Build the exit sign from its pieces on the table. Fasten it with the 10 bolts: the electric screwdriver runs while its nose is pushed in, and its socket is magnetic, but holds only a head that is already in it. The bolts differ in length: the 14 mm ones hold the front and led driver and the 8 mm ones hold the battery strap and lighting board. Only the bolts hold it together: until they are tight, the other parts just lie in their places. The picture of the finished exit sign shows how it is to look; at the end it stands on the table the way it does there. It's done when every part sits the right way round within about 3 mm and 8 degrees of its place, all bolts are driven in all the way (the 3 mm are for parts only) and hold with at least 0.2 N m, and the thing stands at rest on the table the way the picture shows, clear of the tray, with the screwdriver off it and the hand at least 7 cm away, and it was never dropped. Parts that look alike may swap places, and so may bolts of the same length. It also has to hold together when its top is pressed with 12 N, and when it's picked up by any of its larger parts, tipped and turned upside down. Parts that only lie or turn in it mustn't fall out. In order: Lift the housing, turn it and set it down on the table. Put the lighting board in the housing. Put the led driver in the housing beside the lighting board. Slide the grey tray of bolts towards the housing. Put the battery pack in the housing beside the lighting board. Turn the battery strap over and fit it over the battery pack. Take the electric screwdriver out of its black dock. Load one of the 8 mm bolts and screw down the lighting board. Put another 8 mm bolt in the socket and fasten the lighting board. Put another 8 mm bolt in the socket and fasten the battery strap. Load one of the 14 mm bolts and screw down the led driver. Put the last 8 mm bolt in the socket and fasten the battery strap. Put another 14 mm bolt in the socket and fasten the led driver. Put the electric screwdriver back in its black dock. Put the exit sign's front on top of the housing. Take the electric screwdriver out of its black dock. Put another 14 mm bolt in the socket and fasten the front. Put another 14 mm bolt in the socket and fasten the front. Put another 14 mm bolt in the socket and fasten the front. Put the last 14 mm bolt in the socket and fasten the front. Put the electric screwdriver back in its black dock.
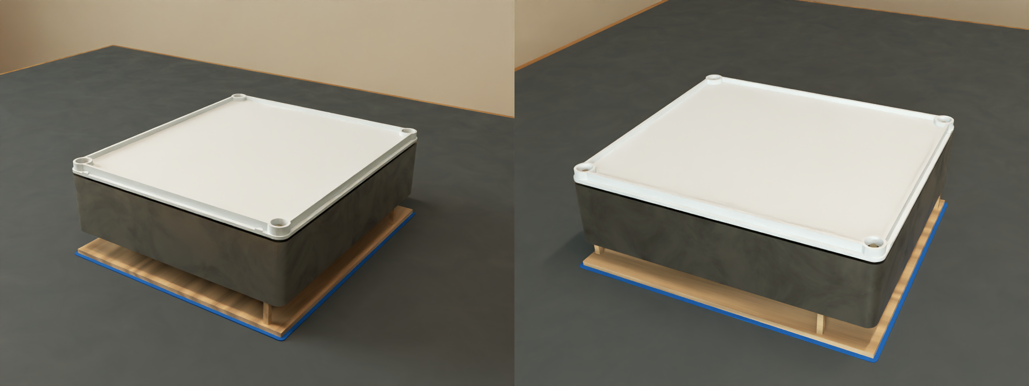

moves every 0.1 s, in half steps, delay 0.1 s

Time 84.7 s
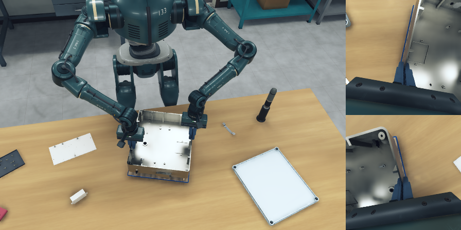C552 R464786426500600501400500510003e402704458 L532785440497596474400500509003e587708502

R506494497500476502500e511494495 L485492557498476500500
R506494497500478502500 L485492553500478500500
R506494497498480502500 L483496549500480500500
R504498498498484502500 L484500541500484500500
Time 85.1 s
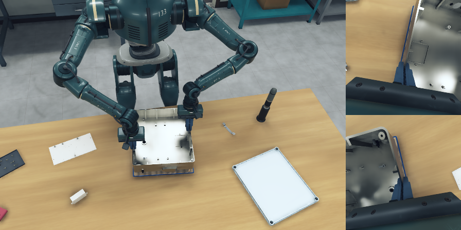C552 R466786425500600502400500490003e403704457 L529785452502596473401499489003e590709505

R504506498498490502500 L487508527500490500500
R502512500500496502500 L493514515
R502514500 L497514508500500498500e494504495
R500510500 L500508504
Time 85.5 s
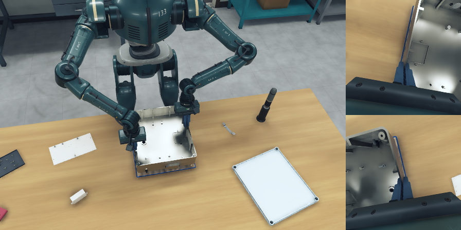C552 R466788425500600501402500480003e405705457 L527787458504596473402499480003e589712505

L500502502
hold
hold
R500498502
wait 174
R500504502500502502515 L498502502502502500515
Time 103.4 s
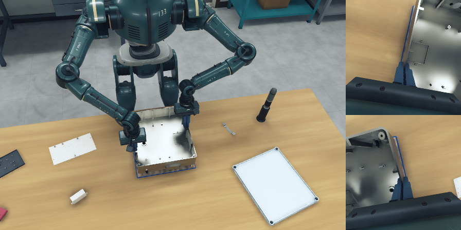C552 R467789425500600501402500480003e405706457 L527789458505596473402499479003e589713505

R500504502500502502513 L498502502502502500513
hold
hold
hold
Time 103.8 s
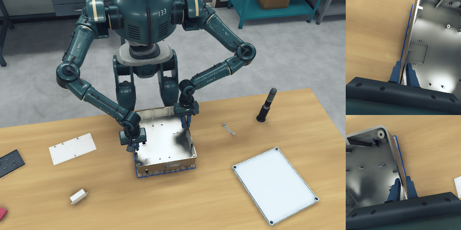C552 R467790425499600501402500481016e405706457 L527789458504596473402499480016e588713505

R500486500 L502486500
R500466500500500500507 L502468500500500500507
R498444500 L502442502
R496430500500500500518e482458498 L500422504500502500516e510458499
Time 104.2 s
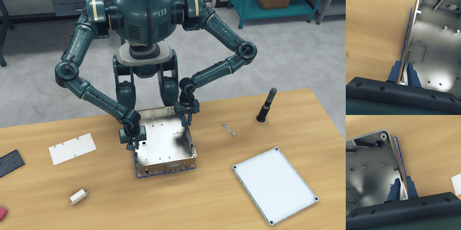C552 R467785425499600501402499481022e405704457 L527784458504596473402499480023e589711505

R488438503500506500500 L505420511504506498500
R478458504500512500518 L512432519508508499519
R473482508500516500500 L517446530510512499500
R469496507500518500520 L519452536510516497514
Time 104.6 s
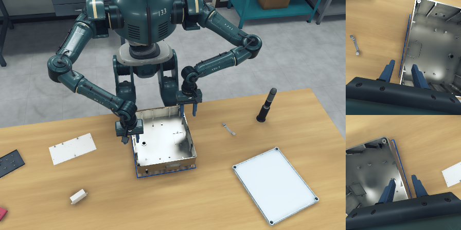C552 R463774426500600500401500487048e400698457 L529769461504597476401500485050e593703506

R467506507500518500500 L524450544512520497500
R465508507502518500520 L529442555516524500500
R465510507502520500500 L534436561518526500500
R465510509500520500519 L534434561518528500500
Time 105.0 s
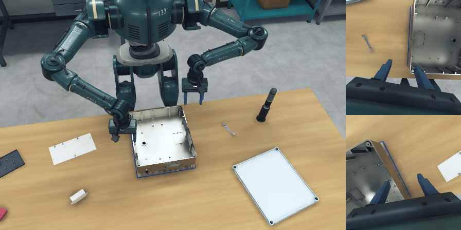C552 R456775427500600501400500500077e393697459 L534757471502599485400502501060e598697513

R463512509500522500500 L533438557516526500500
R459512510500524500519 L529442553516524501500
R449514511500530500500e460496518 L524456540512520501500e515476536
R439516512500534500510 L518472526508512501500
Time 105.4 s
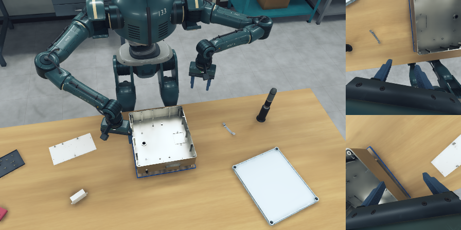C552 R448777429500600501402500517105e386698462 L541744483500600496402500519060e604690524

R425518511500542500500 L509486515506506499500
R414524514500548502500
R410528518500552500500
R410530520500552500500
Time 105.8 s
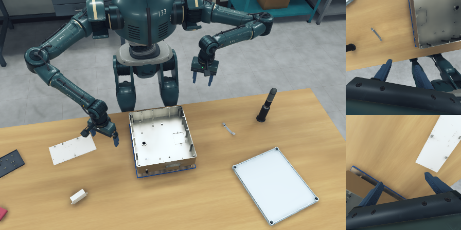C552 R431782433500600501412499548110e375698469 L542742486500600499403500523060e606688527

R410528522500552500500e447498549
R411526524500552500500
R416524522500550500500
R424522519502544500500
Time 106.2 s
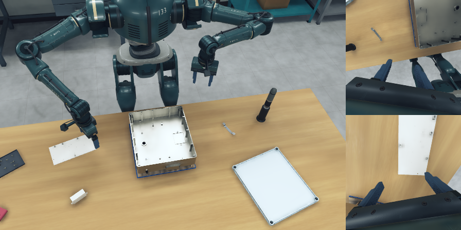C552 R415787437500600500433500574110e363699480 L542742486500600499403500523060e606687527

R443514513500532500500
R461510510500522502500
R482506504500512502500
R494502501500504500500
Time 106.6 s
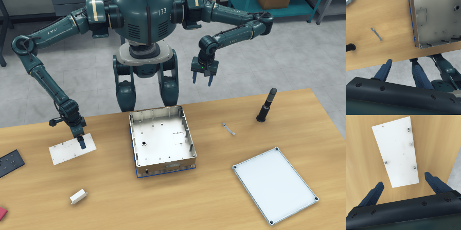C552 R401791441500600501455500589110e357699487 L542742486500600499403500523060e606687527

hold
hold
hold
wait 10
R500506500
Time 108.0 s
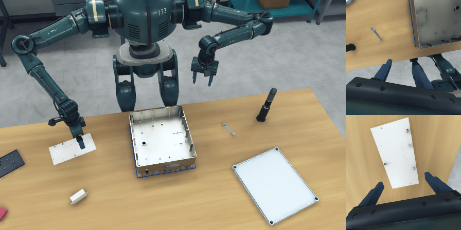C552 R401791441500600501456500590110e357699488 L542742486500600499403500523060e606687527

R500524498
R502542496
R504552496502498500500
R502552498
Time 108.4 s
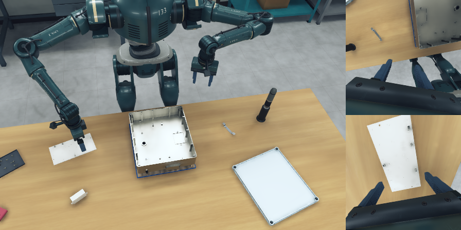C552 R401795440500600501456500590110e358701486 L542742486500600499403500523060e606687527

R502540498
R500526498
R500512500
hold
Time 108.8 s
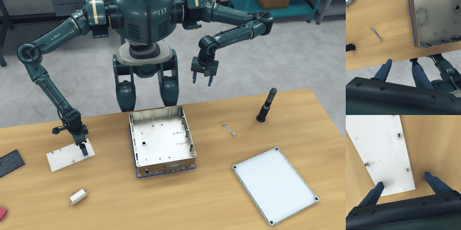C552 R402804440500600501455499589110e362705483 L542742486500600499403500523060e606687527

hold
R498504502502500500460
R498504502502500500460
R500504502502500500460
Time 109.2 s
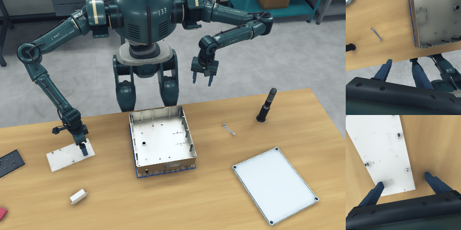C552 R402804439501600500455500589106e361705484 L542742486500600499403500523060e606687527

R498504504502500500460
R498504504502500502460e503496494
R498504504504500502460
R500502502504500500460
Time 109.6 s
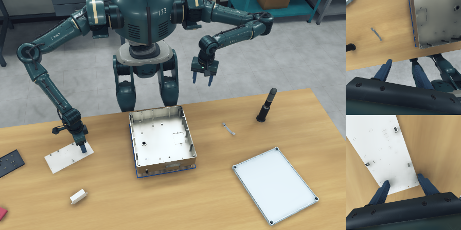C552 R402804439501600500455500589071e361704483 L542742486500600499403500523060e606687527

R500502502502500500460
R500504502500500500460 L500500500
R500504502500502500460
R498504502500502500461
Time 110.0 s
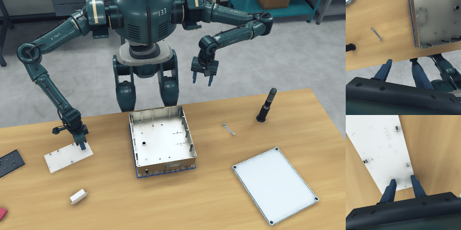C552 R402804440500600501455500589034e362704483 L542742486500600499403500523060e606688527

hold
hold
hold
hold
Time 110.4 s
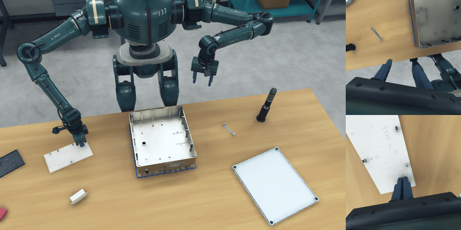C552 R402804440500600501456499590000e361704483 L542742486500600499403500523060e606688527

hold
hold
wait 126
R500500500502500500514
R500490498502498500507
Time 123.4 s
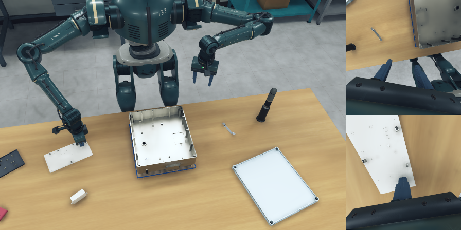C552 R402804440500600501456500590000e361704483 L542742486500600499403500523060e606688527

R499480494500498500517
R497476490
R497482490500500500520
R497488490500498500500
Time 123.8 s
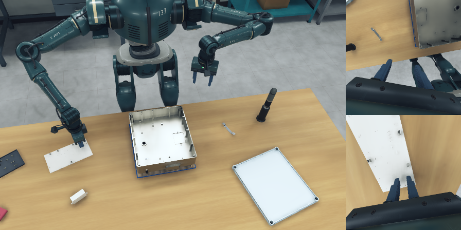C552 R401801439500600501455499589023e361703484 L542742486500600499403500523060e606688527

R497490488500498500519
R497490490500498500500
R497490490500498500519
R497492490
